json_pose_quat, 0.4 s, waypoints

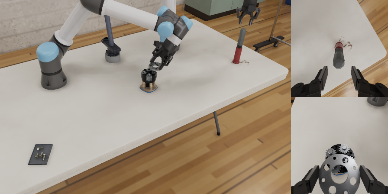R 400 71 147, -6 -64 -77, -100 9 0, 80. L 454 685 282, 1 0 -100, 61 80 0, 50. Camera 1531 -727 985, -66 43 -61, 54 84 1
{"right": {"position": [0.400, 0.071, 0.147], "rotation": [0.252, 0.635, -0.694, 0.227], "gripper": 0.080}, "left": {"position": [0.454, 0.685, 0.282], "rotation": [0.004, 0.320, 0.947, 0.000], "gripper": 0.050}}

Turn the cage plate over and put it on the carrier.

{"right": {"position": [0.400, 0.068, 0.147], "rotation": [0.251, 0.635, -0.695, 0.225], "gripper": 0.066}, "left": {"position": [0.454, 0.686, 0.282], "rotation": [0.004, 0.323, 0.946, 0.000]}}
